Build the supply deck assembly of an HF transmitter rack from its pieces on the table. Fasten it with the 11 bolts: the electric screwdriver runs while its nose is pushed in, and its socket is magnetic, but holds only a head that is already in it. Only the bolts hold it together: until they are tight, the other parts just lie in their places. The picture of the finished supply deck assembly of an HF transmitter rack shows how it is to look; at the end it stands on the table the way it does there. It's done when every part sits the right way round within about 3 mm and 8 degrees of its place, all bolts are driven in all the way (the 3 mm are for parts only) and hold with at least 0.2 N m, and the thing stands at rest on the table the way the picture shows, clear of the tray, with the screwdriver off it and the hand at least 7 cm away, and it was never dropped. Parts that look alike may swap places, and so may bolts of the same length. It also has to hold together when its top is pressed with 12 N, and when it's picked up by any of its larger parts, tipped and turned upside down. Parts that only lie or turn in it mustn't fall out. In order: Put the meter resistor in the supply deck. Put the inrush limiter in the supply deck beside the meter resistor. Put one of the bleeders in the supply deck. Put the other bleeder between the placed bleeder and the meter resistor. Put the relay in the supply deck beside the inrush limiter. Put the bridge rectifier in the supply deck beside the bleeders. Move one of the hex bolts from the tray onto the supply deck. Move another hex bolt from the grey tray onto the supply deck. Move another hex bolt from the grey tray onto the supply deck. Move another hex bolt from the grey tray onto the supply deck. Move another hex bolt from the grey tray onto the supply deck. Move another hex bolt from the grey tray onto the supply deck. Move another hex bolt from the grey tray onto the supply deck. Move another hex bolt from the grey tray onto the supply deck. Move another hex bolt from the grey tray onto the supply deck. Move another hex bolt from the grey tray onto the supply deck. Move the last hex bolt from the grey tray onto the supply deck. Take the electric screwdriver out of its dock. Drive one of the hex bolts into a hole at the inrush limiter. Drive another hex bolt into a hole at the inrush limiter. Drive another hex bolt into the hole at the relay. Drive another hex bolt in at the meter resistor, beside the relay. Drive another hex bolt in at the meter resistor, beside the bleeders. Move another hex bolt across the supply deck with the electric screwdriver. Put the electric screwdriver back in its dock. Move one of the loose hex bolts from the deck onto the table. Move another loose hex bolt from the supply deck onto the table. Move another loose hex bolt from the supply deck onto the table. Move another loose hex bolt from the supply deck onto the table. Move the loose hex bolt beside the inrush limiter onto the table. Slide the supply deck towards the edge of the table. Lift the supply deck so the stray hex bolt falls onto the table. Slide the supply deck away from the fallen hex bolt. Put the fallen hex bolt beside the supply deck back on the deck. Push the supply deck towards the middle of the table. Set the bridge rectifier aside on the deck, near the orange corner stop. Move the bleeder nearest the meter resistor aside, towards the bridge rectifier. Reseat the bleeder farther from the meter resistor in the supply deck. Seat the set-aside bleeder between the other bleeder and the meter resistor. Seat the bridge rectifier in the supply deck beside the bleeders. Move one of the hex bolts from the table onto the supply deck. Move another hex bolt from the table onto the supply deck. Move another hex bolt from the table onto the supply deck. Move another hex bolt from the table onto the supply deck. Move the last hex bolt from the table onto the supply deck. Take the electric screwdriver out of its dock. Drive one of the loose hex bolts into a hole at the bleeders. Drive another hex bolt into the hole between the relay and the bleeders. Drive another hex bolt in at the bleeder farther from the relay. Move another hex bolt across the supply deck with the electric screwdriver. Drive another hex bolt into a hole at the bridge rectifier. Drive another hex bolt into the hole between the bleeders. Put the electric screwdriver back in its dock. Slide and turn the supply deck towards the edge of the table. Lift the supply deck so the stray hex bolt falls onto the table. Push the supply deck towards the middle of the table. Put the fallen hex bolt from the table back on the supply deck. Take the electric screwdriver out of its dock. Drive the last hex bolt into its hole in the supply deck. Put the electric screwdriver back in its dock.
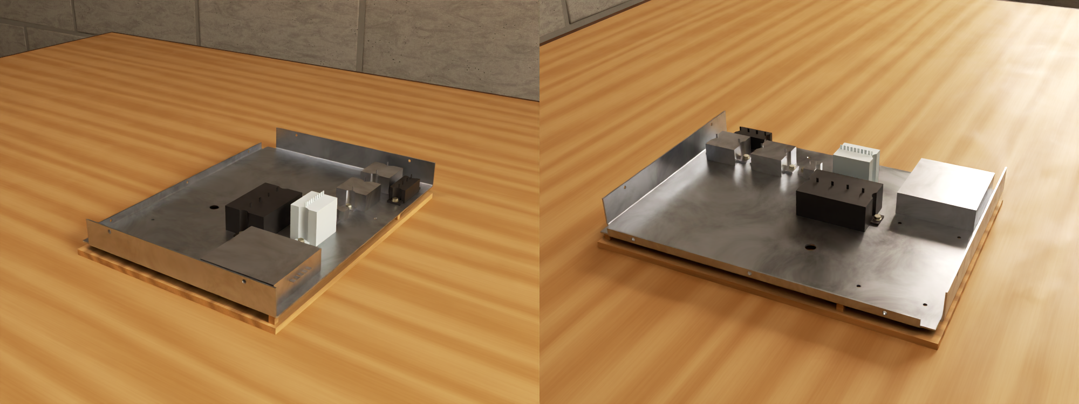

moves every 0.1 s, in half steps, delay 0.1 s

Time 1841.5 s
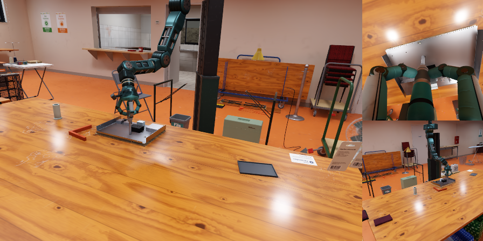C520 R441597522501600500463500593024t500479635i518510634m483510634e473530589

Ri488505496m514482484
Ri488505496m514482484
Ri488505496m514482484
Ri488505496m514482484
